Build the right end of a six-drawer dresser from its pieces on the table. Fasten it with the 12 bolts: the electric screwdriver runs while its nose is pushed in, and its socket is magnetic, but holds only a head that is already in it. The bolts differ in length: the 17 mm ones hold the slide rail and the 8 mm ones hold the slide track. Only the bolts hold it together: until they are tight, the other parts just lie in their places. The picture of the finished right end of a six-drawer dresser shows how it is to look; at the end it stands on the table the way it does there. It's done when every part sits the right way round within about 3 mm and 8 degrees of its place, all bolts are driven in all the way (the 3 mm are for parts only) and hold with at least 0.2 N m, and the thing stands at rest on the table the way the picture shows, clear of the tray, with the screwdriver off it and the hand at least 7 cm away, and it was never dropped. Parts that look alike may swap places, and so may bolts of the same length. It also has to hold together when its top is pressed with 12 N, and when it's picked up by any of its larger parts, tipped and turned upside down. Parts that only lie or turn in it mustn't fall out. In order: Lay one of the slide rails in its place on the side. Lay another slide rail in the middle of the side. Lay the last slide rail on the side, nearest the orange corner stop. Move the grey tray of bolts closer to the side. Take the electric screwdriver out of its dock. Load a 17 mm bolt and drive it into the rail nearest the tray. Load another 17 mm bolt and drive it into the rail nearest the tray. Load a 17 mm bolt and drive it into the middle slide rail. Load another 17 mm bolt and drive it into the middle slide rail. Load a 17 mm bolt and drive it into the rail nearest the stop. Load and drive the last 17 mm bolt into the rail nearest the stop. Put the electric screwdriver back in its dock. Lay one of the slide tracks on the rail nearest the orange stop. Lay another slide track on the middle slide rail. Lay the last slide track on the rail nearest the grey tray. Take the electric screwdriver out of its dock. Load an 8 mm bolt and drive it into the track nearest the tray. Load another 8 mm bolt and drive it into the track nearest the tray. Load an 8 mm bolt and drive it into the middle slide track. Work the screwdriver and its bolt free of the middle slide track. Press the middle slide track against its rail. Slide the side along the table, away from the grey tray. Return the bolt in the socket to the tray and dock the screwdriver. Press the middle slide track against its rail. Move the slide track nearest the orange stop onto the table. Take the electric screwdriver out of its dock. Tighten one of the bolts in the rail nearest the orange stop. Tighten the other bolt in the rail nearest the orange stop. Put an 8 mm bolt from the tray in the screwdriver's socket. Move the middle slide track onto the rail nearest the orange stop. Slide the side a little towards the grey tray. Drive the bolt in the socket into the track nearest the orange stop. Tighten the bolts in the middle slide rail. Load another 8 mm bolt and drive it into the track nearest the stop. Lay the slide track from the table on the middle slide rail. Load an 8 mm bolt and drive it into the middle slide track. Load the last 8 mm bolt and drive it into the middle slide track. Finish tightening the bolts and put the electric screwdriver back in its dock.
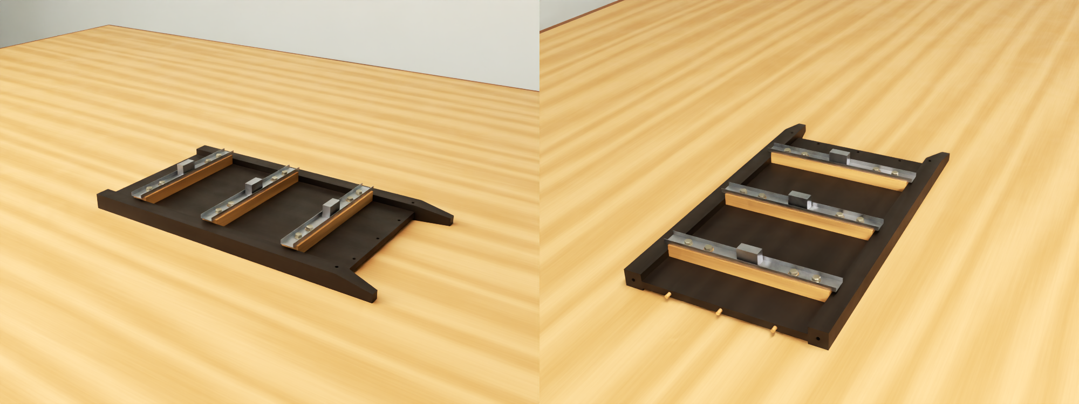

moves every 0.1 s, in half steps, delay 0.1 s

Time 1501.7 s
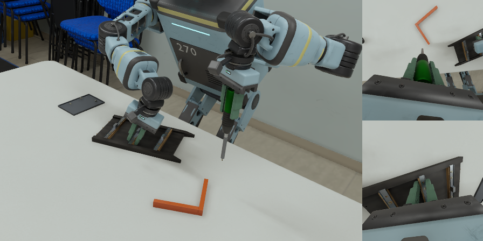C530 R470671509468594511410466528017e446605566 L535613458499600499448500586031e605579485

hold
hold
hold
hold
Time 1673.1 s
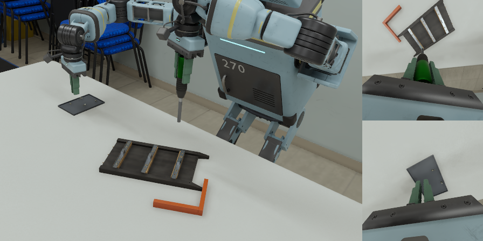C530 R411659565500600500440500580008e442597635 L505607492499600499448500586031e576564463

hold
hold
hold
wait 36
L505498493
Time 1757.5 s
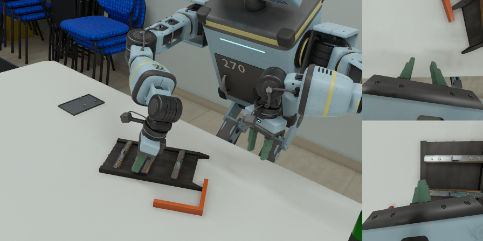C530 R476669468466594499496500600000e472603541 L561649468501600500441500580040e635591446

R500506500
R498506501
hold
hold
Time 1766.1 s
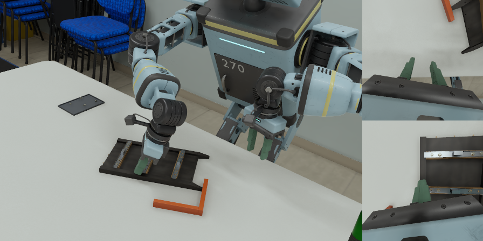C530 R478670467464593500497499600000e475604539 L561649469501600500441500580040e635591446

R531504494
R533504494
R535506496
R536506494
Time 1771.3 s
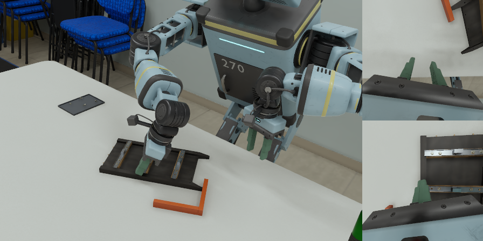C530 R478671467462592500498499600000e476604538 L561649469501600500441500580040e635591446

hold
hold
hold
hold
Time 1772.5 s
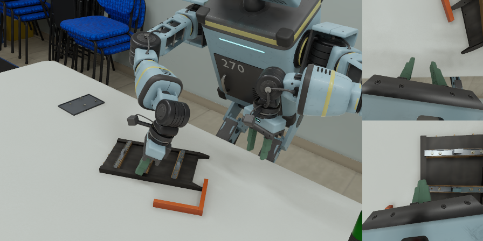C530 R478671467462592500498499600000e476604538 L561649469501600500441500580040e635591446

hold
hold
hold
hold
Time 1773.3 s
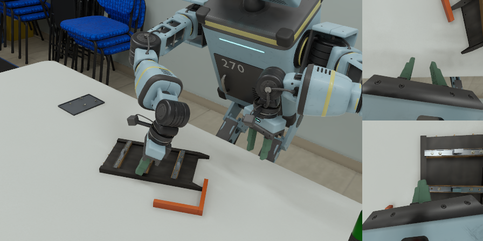C530 R478671467462592500498499600000e476604538 L561649469501600500441500580040e635591446

hold
hold
hold
hold
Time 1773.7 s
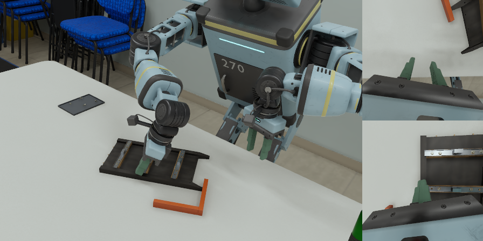C530 R478671467462592500498499600000e476604538 L561649469501600500441500580040e635591446

hold
hold
hold
hold
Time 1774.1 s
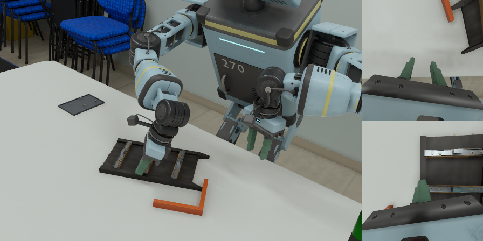C530 R478671467462592500498499600000e476604538 L561649469501600500441500580040e635591446

hold
hold
hold
hold
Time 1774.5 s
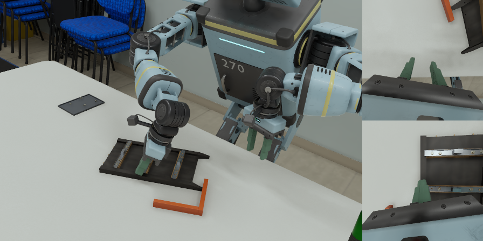C530 R478671467462592500498499600000e476604538 L561649469501600500441500580040e635591446

hold
hold
hold
hold
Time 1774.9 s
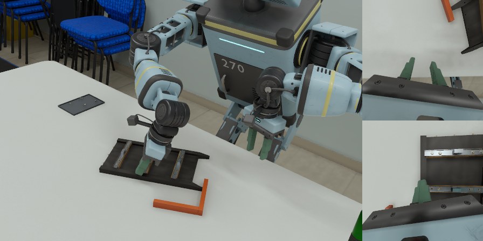C530 R478671467462592500498499600000e476604538 L561649469501600500441500580040e635591446

hold
hold
hold
hold
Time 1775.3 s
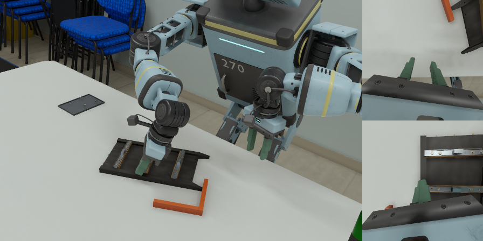C530 R478671467462592500498499600000e476604538 L561649469501600500441500580040e635591446

hold
hold
hold
hold
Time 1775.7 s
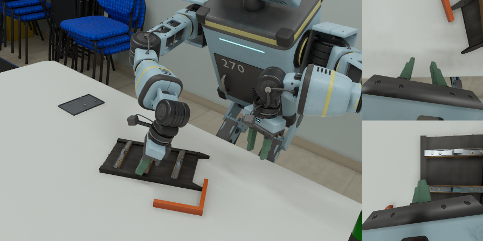C530 R478671467462592500498499600000e476604538 L561649469501600500441500580040e635591446

hold
hold
hold
hold
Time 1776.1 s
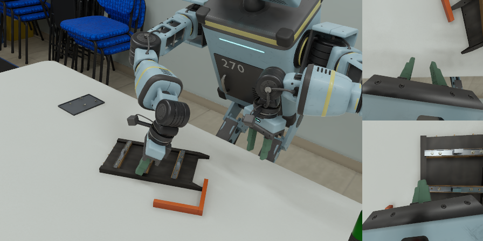C530 R478671467462592500498499600000e476604538 L561649469501600500441500580040e635591446

hold
hold
hold
hold
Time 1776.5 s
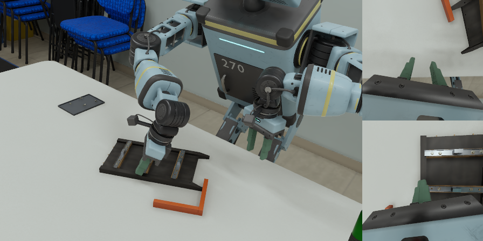C530 R478671467462592500498499600000e476604538 L561649469501600500441500580040e635591446

hold
hold
hold
hold
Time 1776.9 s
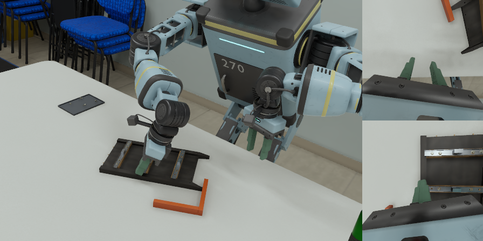C530 R478671467462592500498499600000e476604538 L561649469501600500441500580040e635591446

hold
hold
hold
hold
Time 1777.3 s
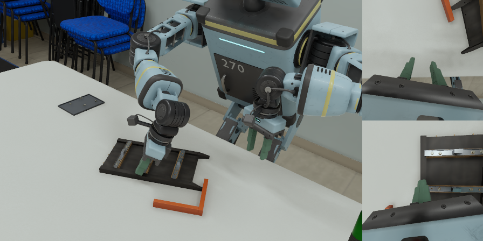C530 R478671467462592500498499600000e476604538 L561649469501600500441500580040e635591446

hold
hold
hold
hold
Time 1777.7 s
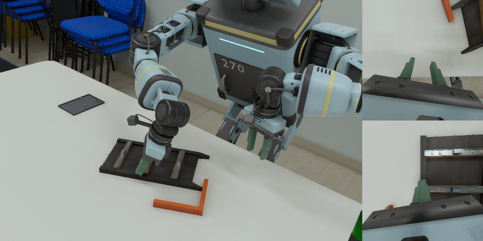C530 R478671467462592500498499600000e476604538 L561649469501600500441500580040e635591446

hold
hold
hold
hold
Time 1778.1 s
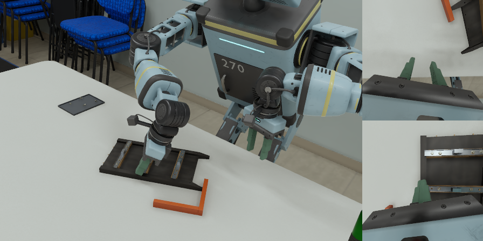C530 R478671467462592500498499600000e476604538 L561649469501600500441500580040e635591446

hold
hold
hold
hold
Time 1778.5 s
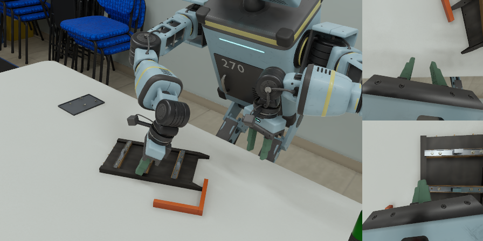C530 R478671467462592500498499600000e476604538 L561649469501600500441500580040e635591446

hold
hold
hold
hold
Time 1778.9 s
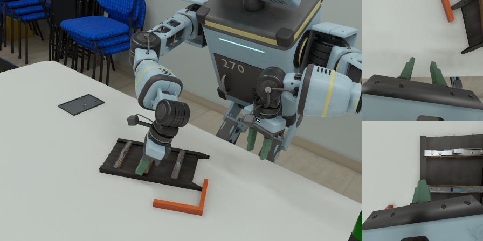C530 R478670467462592500498499600000e476604538 L561649469501600500441500580040e635591446

hold
hold
hold
hold
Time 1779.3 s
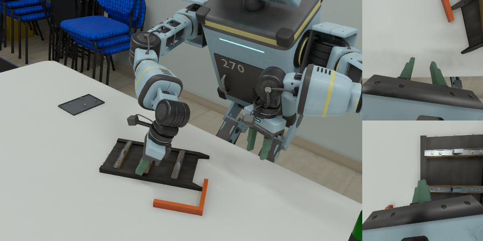C530 R478670467462592500498499600000e476604538 L561649469501600500441500580040e635591446

hold
hold
hold
hold
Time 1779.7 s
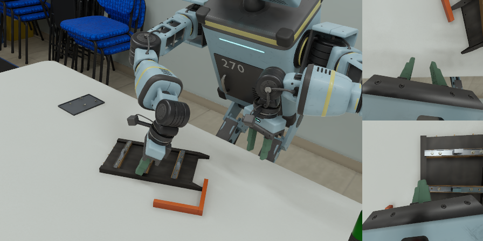C530 R478670467462592500498499600000e476604538 L561649469501600500441500580040e635591446

hold
hold
hold
hold
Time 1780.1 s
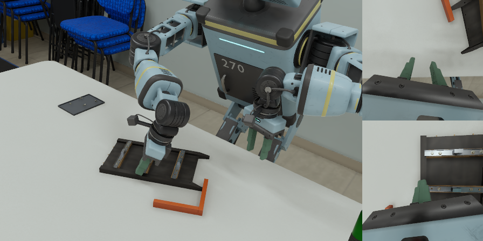C530 R478670467462592500498499600000e476604538 L561649469501600500441500580040e635591446

hold
hold
hold
hold
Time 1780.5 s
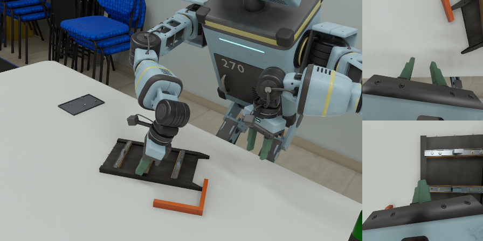C530 R478670467462592500498499600000e476604538 L561649469501600500441500580040e635591446

hold
hold
hold
hold
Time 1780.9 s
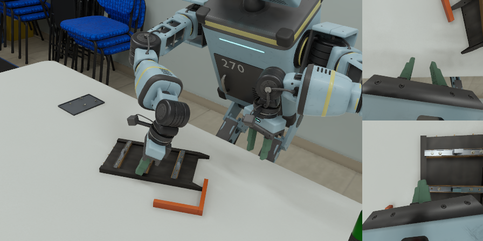C530 R478670467462592500498499600000e476604538 L561649469501600500441500580040e635591446

hold
hold
hold
hold
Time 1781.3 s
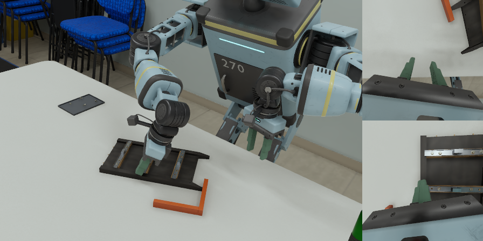C530 R478670467462592500498499600000e476604538 L561649469501600500441500580040e635591446

hold
hold
hold
hold
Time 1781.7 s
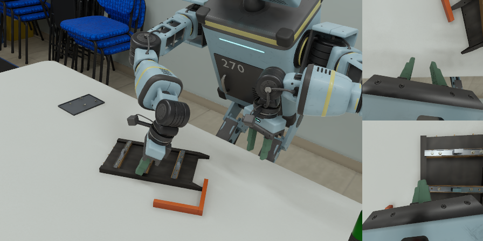C530 R478670467462592500498499600000e476604538 L561649469501600500441500580040e635591446

hold
hold
hold
hold
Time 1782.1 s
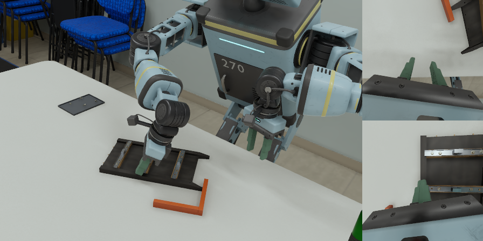C530 R478670467462592500498499600000e476604538 L561649469501600500441500580040e635591446

hold
hold
hold
hold
